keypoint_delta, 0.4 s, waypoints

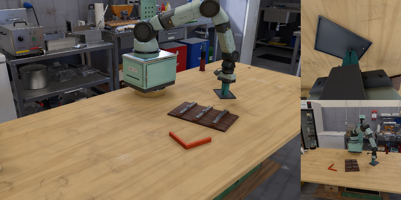R 442 623 1556, -5 100 -5, 66 0 -75, 5. Camera 647, 0 40 92, 100 0 0

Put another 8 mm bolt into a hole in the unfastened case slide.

R499504500503501497497501503
